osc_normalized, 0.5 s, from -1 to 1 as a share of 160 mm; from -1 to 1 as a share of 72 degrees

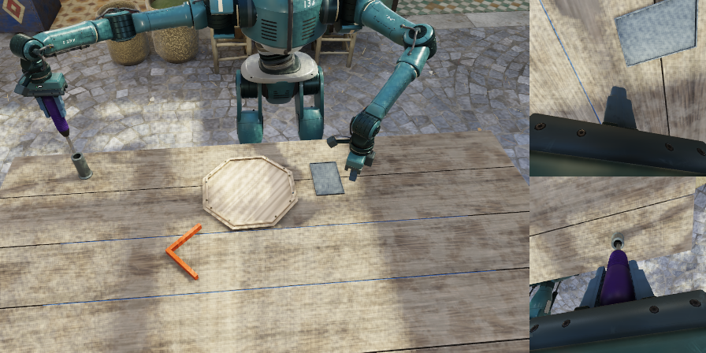R 350 -725 279, 5 -1 -100, -1 -100 1, 33. L 537 161 114, 0 0 -100, -87 50 0, 0. Base. Camera 1358 -194 1064, -66 6 -75, 9 100 0

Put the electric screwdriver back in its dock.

[0.004, 0.006, -0.089, 0.000, 0.000, 0.000, 1.00, 0.000, 0.000, 0.000, 0.000, 0.000, 0.000, 1.00, 0.000, 0.000, 0.000]
